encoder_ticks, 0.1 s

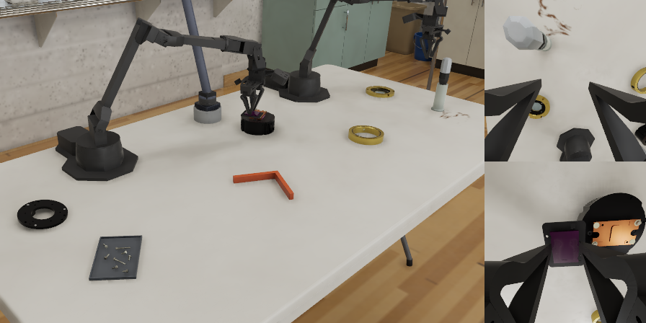R joints 71 29 72 0 79 44, 224 -3 100, 0 1 -100, -44 90 1, 32. L joints -28 19 66 6 95 -16, 472 660 216, 5 -9 -99, 19 -98 10, 60. Camera 1310 -1138 703, -63 63 -45, 70 71 2
2851,2380,2864,2050,2943,2550,32,1735,2264,2798,2118,3130,1864,60

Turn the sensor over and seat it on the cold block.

2851,2380,2864,2050,2943,2550,28,1714,2282,2764,2076,3139,1869,60
